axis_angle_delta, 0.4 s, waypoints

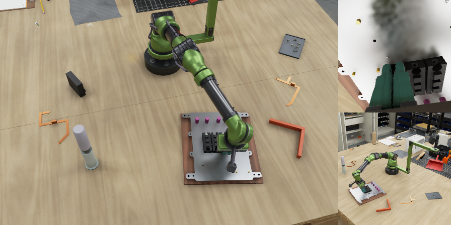R 530 101 51, -28 7 -96, -22 -98 0, 7. Camera 1047 -240 1033, -59 15 -79, 24 97 0

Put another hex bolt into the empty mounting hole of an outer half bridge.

position: 0.0 0.0 -0.4; rotation: 0.08 -0.56 0.82 0.1; gripper: 0.0
